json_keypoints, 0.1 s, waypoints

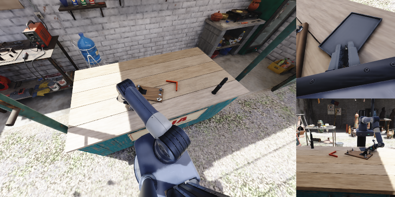R 456 37 777, -49 -74 -45, -83 55 0, 13. Base. Camera 10 132 1604, 54 -18 -82, -31 -95 0
{"arm": {"points": [515.1, 125.9, 831.5, 469.9, 27.4, 777.3, 442.3, 45.6, 777.4]}, "base": [0.0, 0.0, 0.000]}

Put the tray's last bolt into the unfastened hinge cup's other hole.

{"arm": {"points": [514.8, 125.8, 829.7, 469.7, 27.4, 775.4, 442.0, 45.6, 775.5]}, "base": [0.1, -0.1, 0.000]}
